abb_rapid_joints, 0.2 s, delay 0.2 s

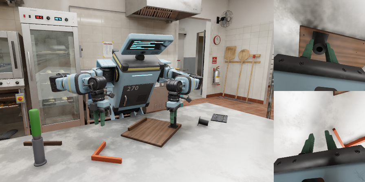R joints 102 76 -68 113 86 -94 -84, 448 -411 97, 0 0 -100, 87 50 0, 32. L joints 110 13 -83 86 78 -93 -77, 522 12 56, 0 0 -100, 50 -86 0, 33. Torso joints 340. Base. Camera 1282 -627 421, -87 45 -19, 46 89 -1
T_ROB_R: MoveAbsJ [101.6,75.6,-68.0,112.8,86.3,-94.1,-83.8], vmax, fine, tool0;
T_ROB_R: g_MoveTo 32.2;
T_ROB_L: MoveAbsJ [110.4,12.8,-83.1,86.5,78.4,-93.3,-77.1], vmax, fine, tool0;
T_ROB_L: g_MoveTo 33.3;
Set_torso [339.9];
Set_base [0.0,0.0,0.0];

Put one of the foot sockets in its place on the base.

T_ROB_R: MoveAbsJ [101.5,75.5,-68.1,112.7,86.3,-94.0,-83.9], vmax, fine, tool0;
T_ROB_L: MoveAbsJ [106.2,12.3,-78.2,86.4,74.0,-96.8,-78.2], vmax, fine, tool0;
T_ROB_L: g_MoveTo 0.0;
